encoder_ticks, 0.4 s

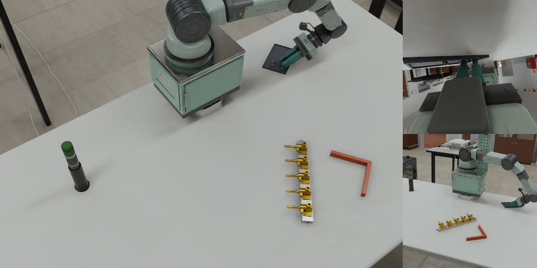R joints -73 84 14 61 -7 92 11, 54 373 21, -22 -79 -57, 96 -27 0, 13. Camera 962 -648 1276, -50 35 -79, 57 82 0
1219,3001,2202,2740,1964,3091,2175,13

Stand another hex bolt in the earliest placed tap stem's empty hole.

1219,3001,2202,2740,1964,3091,2175,0
